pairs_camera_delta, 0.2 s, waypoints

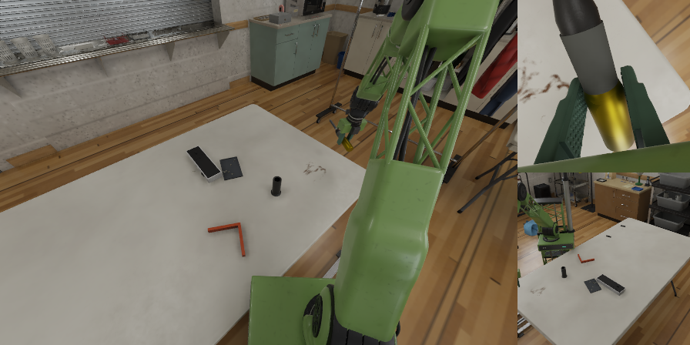R 419 -147 975, -2 62 79, 98 -15 15, 34. Base. Head 2 48. Camera 747, 0 -67 -74

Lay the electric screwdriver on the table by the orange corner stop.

position x=-1 y=-1 z=-1 rotation rx=+0.5 ry=+0.4 rz=-0.3 grip=-34 | base forward=-14 left=+16 turn_left=+0.0
